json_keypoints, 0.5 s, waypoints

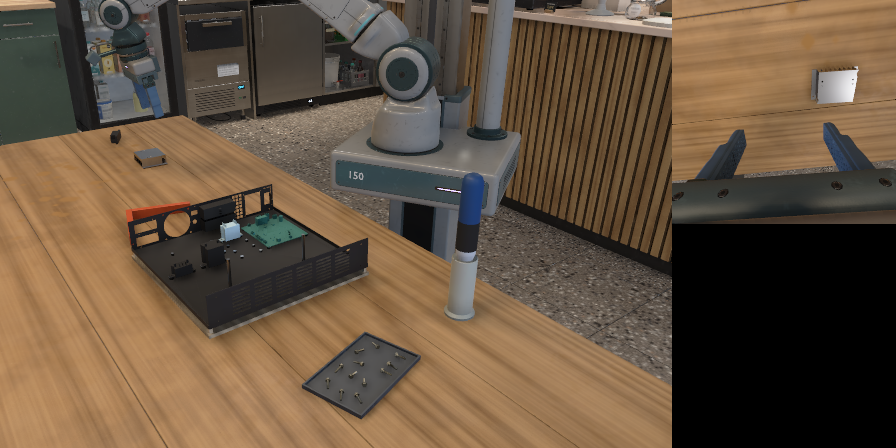R 146 -602 930, -16 10 -98, -54 -84 0, 84. Base. Camera 1267 364 1304, -83 -36 -43, -40 92 0
{"arm": {"points": [164.9, -613.3, 1047.5, 173.4, -557.6, 929.4, 117.7, -645.4, 929.8]}, "base": [0.0, 0.0, 0.000]}

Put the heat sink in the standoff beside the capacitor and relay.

{"arm": {"points": [98.0, -671.4, 961.3, 126.8, -623.3, 840.6, 63.8, -719.5, 842.0]}, "base": [-0.2, 0.0, -0.001]}
